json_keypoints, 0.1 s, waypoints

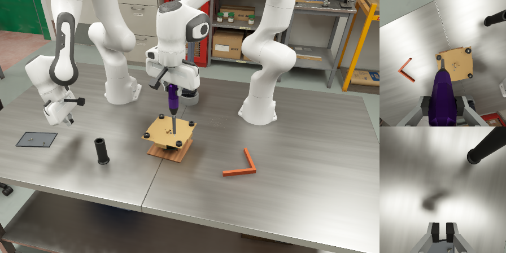R 444 -409 867, 7 37 -92, 97 18 14, 10. L 461 54 1098, 0 0 -100, -35 -94 0, 34. Camera 1357 330 1653, -77 -19 -61, -24 97 1
{"right": {"points": [435.6, -453.8, 977.8, 429.2, -411.5, 864.7, 458.2, -406.2, 868.9]}, "left": {"points": [460.6, 54.3, 1218.3, 451.1, 28.6, 1098.4, 470.2, 79.4, 1098.3]}}

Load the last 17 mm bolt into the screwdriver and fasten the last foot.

{"right": {"points": [451.6, -463.6, 978.5, 440.8, -449.2, 859.0, 469.1, -440.5, 861.1]}, "left": {"points": [463.6, 69.3, 1207.8, 460.3, 60.1, 1087.8, 467.3, 78.9, 1087.8]}}
